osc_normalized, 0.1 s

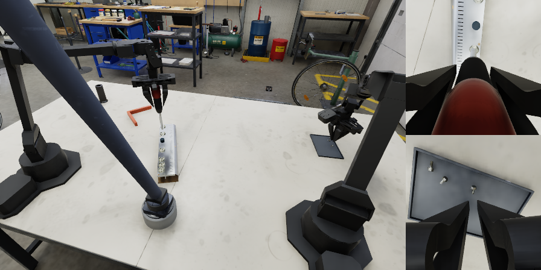R 479 -566 47, -2 2 -100, -88 -47 0, 8. L 323 131 193, 0 -3 -100, -39 92 -3, 35. Camera -310 -211 571, 77 20 -60, 26 -97 1

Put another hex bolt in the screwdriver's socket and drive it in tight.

[0.002, 0.000, -0.023, -0.002, -0.002, -0.067, 0.75, 0.000, 0.000, 0.000, 0.000, 0.000, 0.000, 0.29]
